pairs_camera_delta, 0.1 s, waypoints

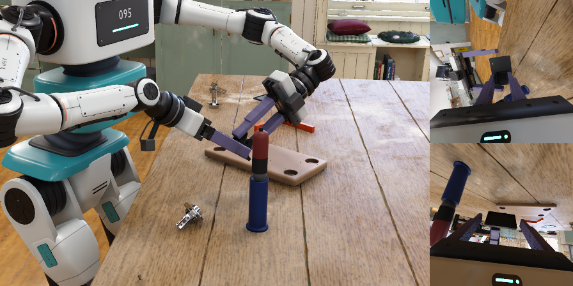R 31 1 1304, 69 37 62, -54 -31 78, 109. L 65 -7 1307, -70 68 -21, 46 66 59, 35. Base. Camera 619, 1 -93 -36

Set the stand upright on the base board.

R: position x=-6 y=-3 z=-6 rotation rx=+0.0 ry=+0.0 rz=+0.1 | L: position x=+7 y=-6 z=+4 rotation rx=+0.0 ry=+0.3 rz=-0.6 grip=-35 | base forward=+0 left=+0 turn_left=+0.0
